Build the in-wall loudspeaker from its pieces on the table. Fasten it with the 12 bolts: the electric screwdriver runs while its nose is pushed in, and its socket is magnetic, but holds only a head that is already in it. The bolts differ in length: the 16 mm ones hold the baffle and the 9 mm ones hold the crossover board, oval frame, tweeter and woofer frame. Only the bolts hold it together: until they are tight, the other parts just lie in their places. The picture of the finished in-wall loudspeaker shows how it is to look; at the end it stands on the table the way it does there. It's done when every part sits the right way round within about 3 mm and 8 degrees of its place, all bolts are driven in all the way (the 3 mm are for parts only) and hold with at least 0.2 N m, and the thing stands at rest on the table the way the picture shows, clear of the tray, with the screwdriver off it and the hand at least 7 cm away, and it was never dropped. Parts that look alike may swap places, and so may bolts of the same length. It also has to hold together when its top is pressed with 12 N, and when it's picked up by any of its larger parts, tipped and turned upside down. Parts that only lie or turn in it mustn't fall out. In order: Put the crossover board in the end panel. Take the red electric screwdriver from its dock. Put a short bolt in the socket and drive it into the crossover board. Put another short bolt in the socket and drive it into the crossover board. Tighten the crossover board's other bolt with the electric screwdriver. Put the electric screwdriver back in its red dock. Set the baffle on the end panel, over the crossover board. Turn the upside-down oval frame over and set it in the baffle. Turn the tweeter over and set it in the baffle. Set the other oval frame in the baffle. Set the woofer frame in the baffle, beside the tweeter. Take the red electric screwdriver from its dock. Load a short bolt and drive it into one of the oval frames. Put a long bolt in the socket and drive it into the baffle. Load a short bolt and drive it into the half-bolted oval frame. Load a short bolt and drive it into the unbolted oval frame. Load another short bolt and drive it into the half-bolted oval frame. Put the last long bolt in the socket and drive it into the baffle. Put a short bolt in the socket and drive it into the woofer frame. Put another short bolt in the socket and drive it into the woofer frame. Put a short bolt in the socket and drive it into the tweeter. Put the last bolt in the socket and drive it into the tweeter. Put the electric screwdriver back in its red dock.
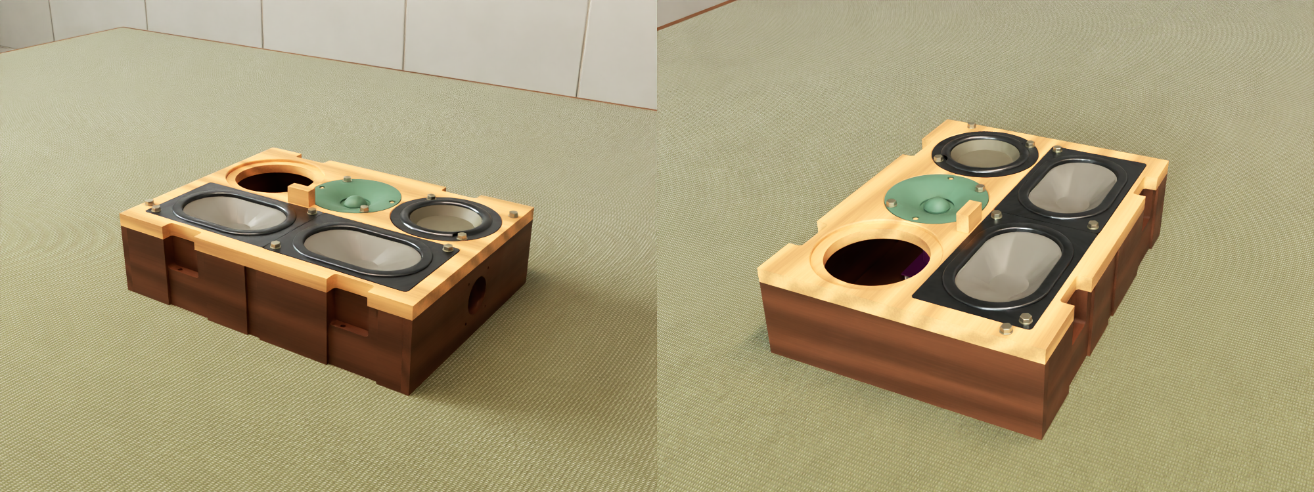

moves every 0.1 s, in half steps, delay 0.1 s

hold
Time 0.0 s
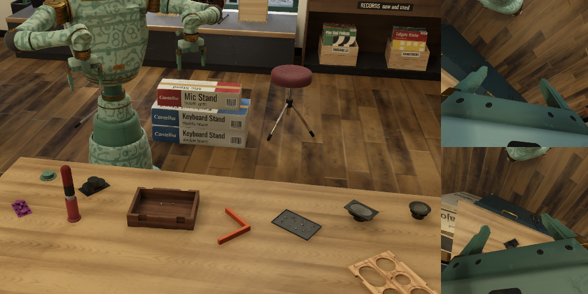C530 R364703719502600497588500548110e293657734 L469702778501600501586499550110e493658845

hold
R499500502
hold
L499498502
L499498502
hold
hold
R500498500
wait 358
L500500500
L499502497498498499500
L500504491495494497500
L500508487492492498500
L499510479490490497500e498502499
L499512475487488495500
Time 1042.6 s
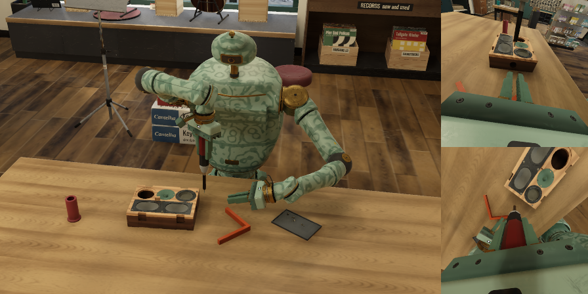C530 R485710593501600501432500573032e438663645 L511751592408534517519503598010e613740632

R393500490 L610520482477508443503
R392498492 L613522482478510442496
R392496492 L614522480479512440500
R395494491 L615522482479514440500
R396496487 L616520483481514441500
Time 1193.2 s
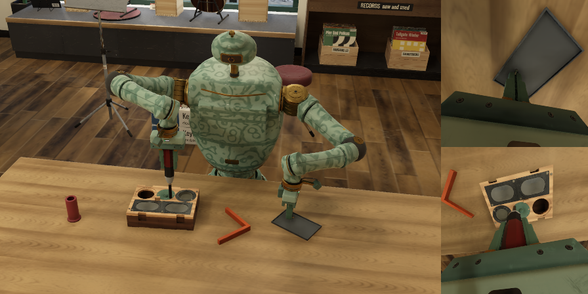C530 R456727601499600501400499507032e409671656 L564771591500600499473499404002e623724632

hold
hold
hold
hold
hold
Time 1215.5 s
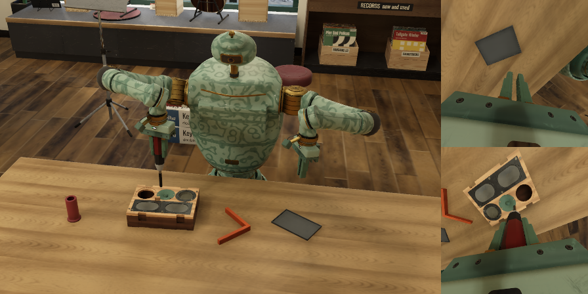C530 R447721613500600501408500538032e400670666 L571733601496600500471499596010e634699637

R501498503
hold
hold
hold
hold
hold
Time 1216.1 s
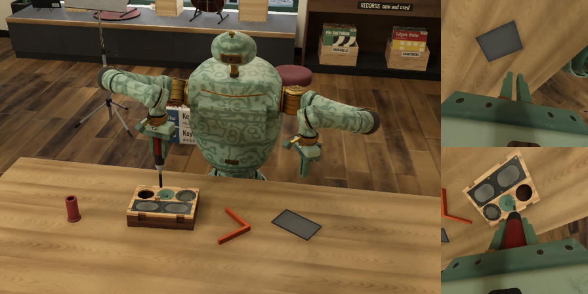C530 R447722613500600501408500538032e400670666 L573732601499600501471499596010e633698637

hold
hold
hold
hold
hold
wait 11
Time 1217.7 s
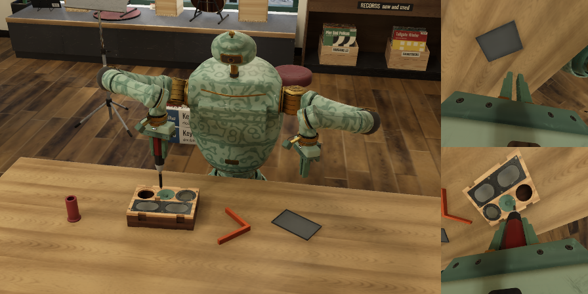C530 R447722613500600501408500538032e400670666 L573732601499600501472499596010e633698637

hold
hold
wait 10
R499502502
R501508503
R501510503
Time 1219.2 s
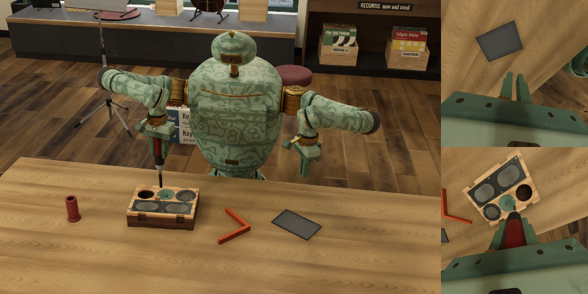C530 R447722613500600501408500538032e400670666 L573732601499600501472499596010e633698637

R500506500
R500502500
hold
hold
hold
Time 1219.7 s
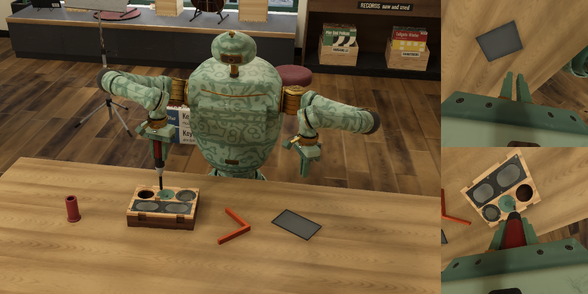C530 R447724613500600501408500538032e399672666 L573732601499600501471499596010e633698637

hold
hold
R499498502
R501502503
R501506503
R501508503
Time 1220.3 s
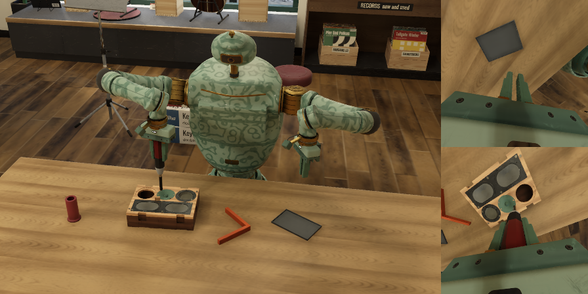C530 R447725613500600501408500538032e399672666 L573732601499600501472499596010e633698637

R501510503
R499512502
R499512502 L500498500
hold
hold
